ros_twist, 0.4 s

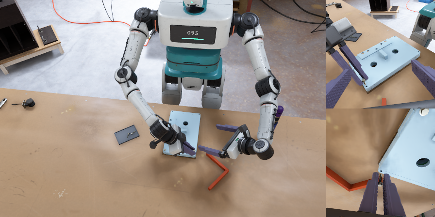R 539 46 66, -13 53 -84, -97 -25 0, 11. L 506 123 155, -43 -73 -53, -86 51 0, 128. Base. Camera 1151 72 1210, -59 -14 -80, -16 99 -5

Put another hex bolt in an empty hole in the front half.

right_twist: {linear: {x: -0.001, y: 0.004, z: -0.020}, angular: {x: 0.00, y: 0.00, z: 0.00}}
right_gripper: {position: 0.000}
left_twist: {linear: {x: 0.000, y: 0.000, z: 0.000}, angular: {x: 0.00, y: 0.00, z: 0.00}}
left_gripper: {position: 0.128}
cmd_vel: {linear: {x: 0.000, y: 0.000}, angular: {z: 0.000}}
